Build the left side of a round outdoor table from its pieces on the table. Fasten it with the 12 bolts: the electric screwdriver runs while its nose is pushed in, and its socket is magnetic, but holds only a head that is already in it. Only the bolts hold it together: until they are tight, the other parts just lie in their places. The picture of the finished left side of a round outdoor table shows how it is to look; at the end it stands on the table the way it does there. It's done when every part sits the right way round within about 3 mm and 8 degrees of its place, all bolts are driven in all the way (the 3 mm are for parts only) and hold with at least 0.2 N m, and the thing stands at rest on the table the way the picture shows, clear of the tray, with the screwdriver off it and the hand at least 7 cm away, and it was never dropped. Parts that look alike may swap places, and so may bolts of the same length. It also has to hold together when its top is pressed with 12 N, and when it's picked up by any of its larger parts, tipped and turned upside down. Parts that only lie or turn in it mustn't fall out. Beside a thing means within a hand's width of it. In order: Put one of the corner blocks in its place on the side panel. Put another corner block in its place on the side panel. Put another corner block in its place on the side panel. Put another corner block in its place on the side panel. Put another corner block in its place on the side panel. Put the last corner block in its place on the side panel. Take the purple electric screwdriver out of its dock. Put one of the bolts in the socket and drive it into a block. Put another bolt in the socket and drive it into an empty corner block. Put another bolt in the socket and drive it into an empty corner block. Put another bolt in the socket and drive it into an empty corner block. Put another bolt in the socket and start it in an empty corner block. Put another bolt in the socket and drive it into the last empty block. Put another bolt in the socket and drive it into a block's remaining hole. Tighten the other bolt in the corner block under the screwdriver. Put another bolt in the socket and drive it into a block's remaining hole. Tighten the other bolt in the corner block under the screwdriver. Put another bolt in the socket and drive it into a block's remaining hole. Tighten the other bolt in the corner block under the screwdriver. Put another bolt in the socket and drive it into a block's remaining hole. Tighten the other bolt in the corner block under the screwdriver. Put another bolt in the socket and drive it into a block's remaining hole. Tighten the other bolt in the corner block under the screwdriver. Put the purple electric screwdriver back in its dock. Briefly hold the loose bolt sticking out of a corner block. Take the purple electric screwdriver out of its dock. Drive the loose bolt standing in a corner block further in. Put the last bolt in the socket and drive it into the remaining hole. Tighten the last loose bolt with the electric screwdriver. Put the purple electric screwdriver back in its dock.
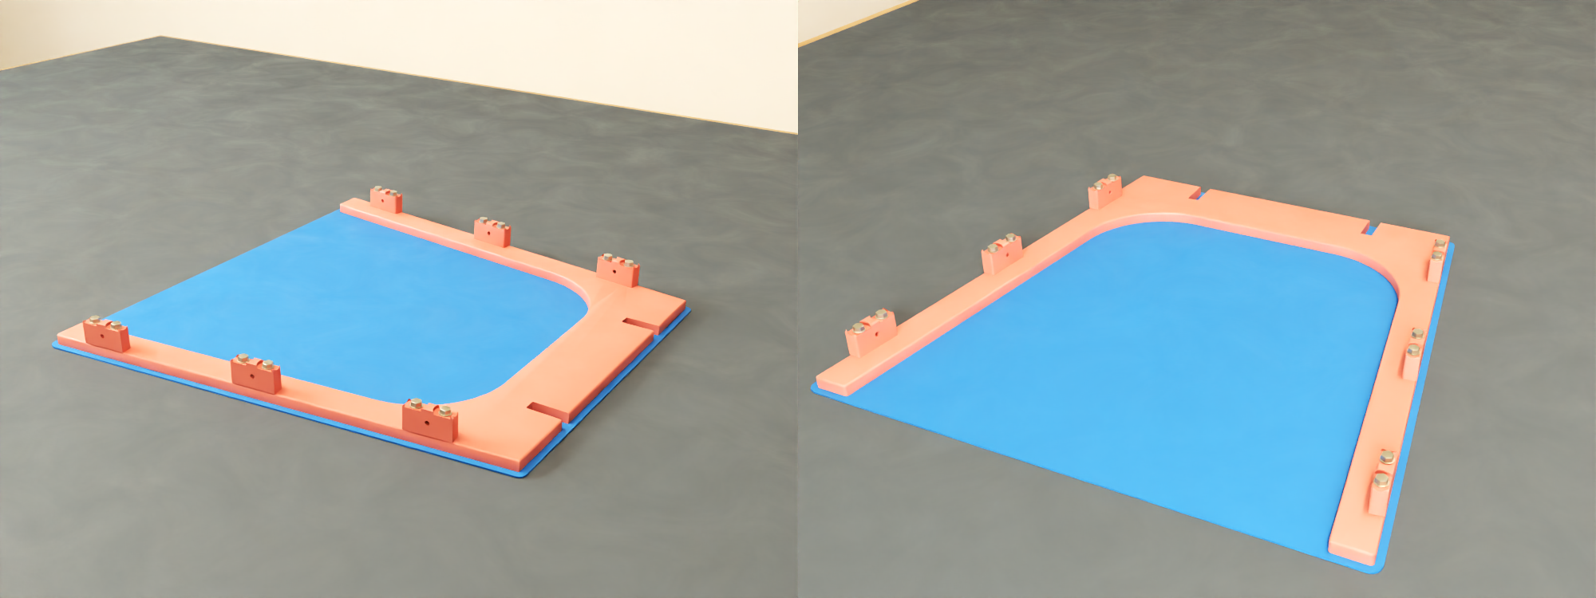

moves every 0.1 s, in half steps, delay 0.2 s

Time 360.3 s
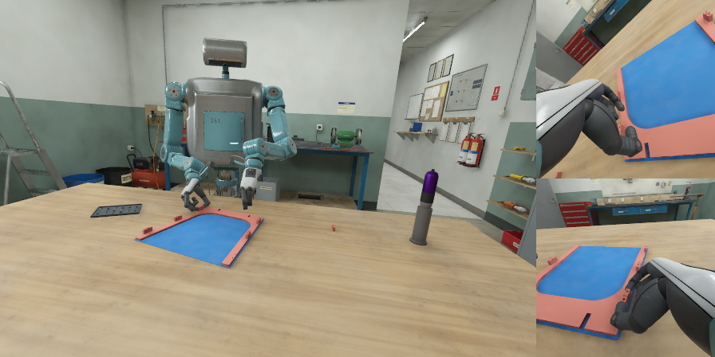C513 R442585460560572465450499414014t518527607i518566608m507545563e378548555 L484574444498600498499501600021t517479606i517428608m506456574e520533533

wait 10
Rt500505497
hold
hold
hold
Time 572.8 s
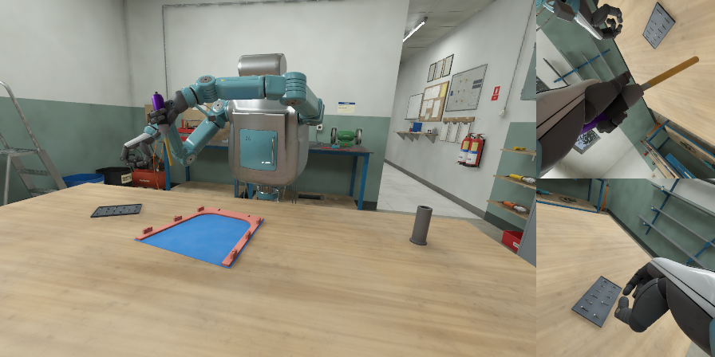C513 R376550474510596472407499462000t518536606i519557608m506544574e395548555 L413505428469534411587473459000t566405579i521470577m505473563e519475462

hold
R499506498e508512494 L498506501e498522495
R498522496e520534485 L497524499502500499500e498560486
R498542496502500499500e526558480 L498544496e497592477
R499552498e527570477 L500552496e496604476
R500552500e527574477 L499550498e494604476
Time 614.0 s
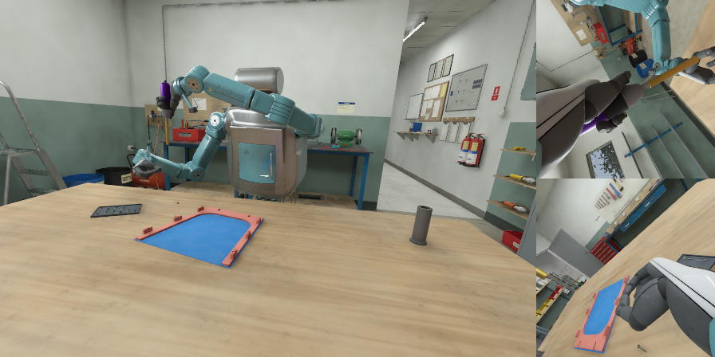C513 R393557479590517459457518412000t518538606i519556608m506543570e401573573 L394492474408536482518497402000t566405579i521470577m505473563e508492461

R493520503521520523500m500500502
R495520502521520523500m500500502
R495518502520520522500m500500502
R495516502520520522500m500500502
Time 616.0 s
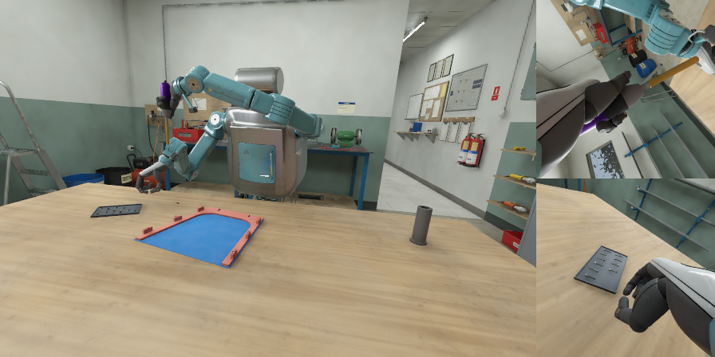C513 R384579480507595469402500481000t517536606i518557608m506543574e397569563 L394492474408536482518497402000t566405579i521470577m505473563e508492461

hold
hold
hold
hold
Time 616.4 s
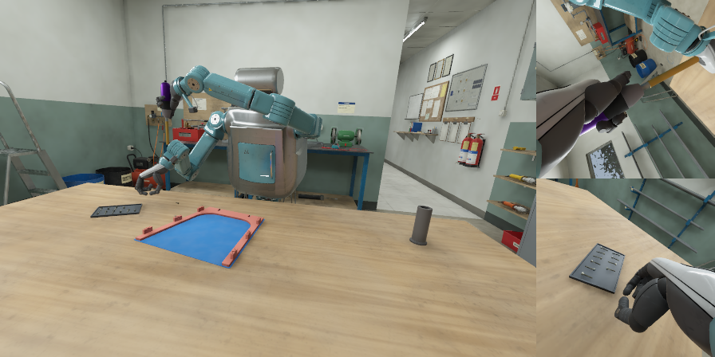C513 R383580480503596471401498484000t517536606i518557608m506543574e397569562 L394492474408536482518497402000t566405579i521470577m505473563e508492461

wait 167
R504496500500496500500
R508492503500492500500
R516484506501486502500
R524478509500480500500
R530476513500472500500
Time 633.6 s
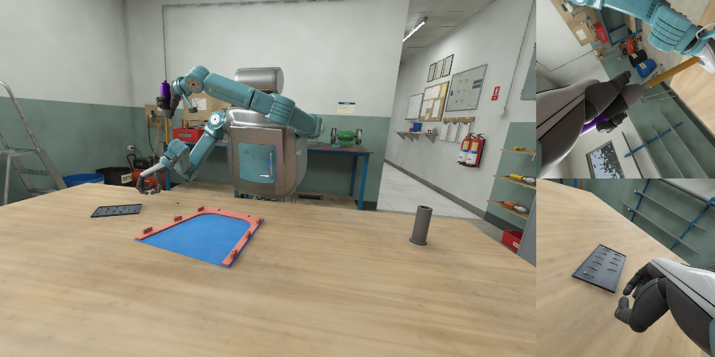C513 R385578480504596471402498478000t517536606i518557608m506543574e397569563 L394492474408536482518497402000t566405579i521470577m505473563e508492461

R535480515502468499500
R538486516502464499500
R537492519500464500500
R537504519499464498500
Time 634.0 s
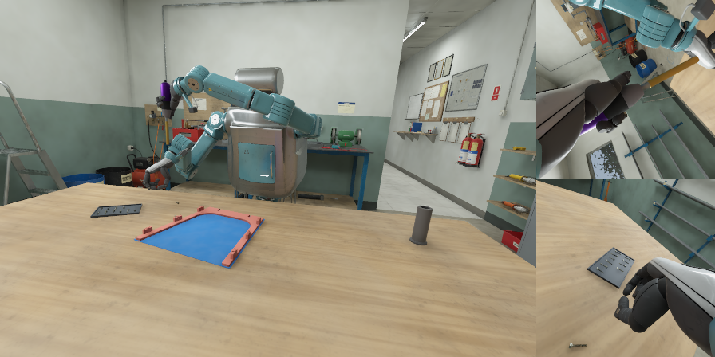C513 R392574483511596473410498456000t517536606i518557608m506543574e394568567 L394492474408536482518497402000t566405579i521470577m505473563e508492461

R539514518499464498500
R535520515500468500500
R529524511500472500500e489492535
R521522508500478500500
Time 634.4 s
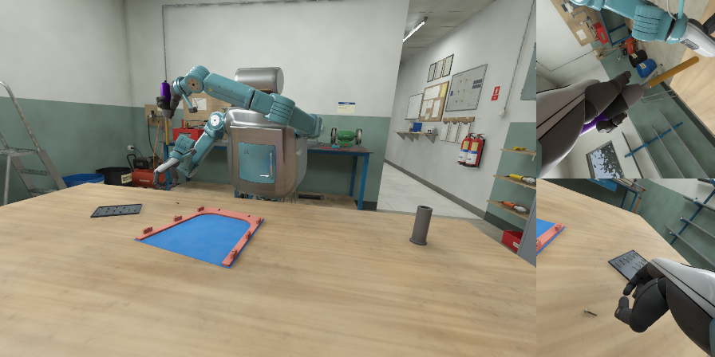C513 R401577487517596477424498435000t517536606i518557608m506543574e393567576 L394492474408536482518497402000t566405579i521470577m505473563e508492461

R516516506500486500500
R511510504499492498500
hold
hold
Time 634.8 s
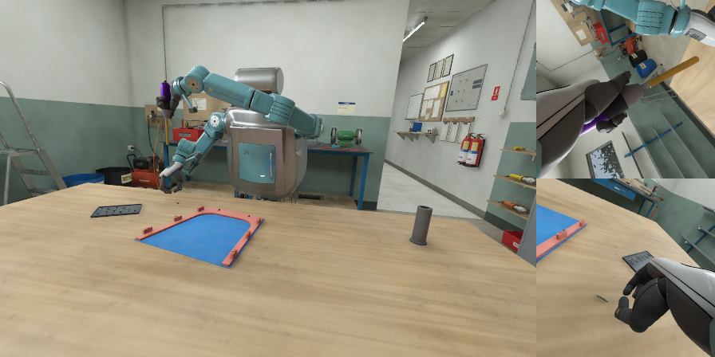C513 R404580489520596479433498426000t517536606i518557608m506543574e392566581 L394492474408536482518497402000t566405579i521470577m505473563e508492461

hold
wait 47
R503502497
R509506491
R517514484501498502500
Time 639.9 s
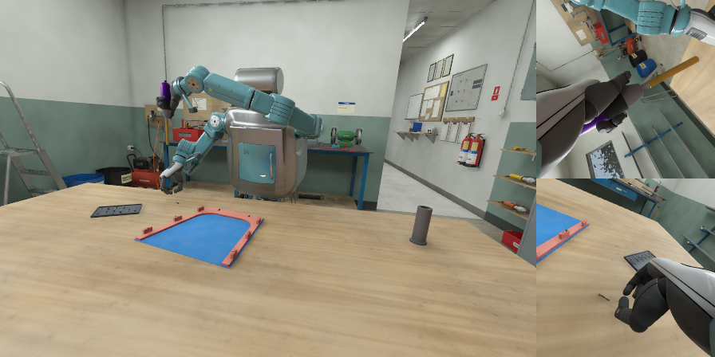C513 R404580489521596479433498426000t517536606i518557608m506543574e392566581 L394492474408536482518497402000t566405579i521470577m505473563e508492461

R523520477
R521522478
R516524482500498500500
R510520489
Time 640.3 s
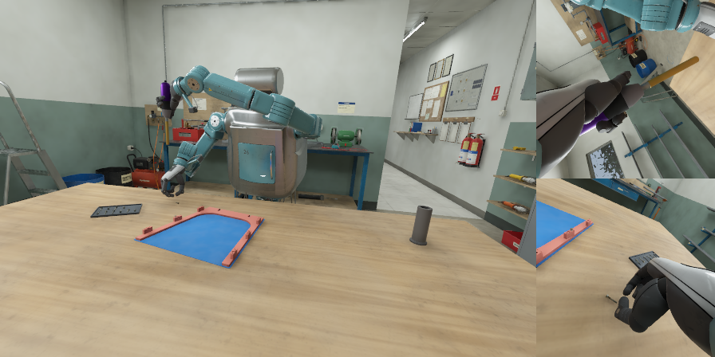C513 R408584485520596480434498425000t517536606i518557608m506543574e395569577 L394492474408536482518497402000t566405579i521470577m505473563e508492461

R505514496
R503508501
hold
hold
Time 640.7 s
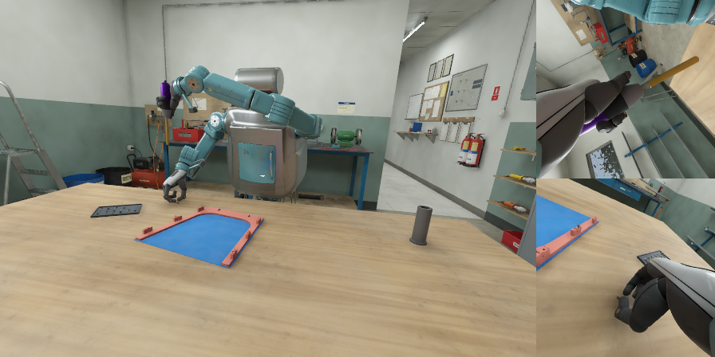C513 R410588483520596480434498425000t517536606i518557608m506543574e396570576 L394492474408536482518497402000t566405579i521470577m505473563e508492461

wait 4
R500504500
R500506500
R501506502
R499506503
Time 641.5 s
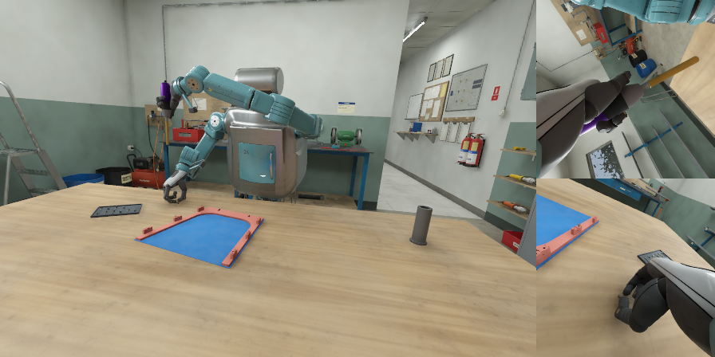C513 R410588483520596480434498425000t517536606i518557608m506543574e397570577 L394492474408536482518497402000t566405579i521470577m505473563e508492461

R498508501
R498508501
R500500500
hold
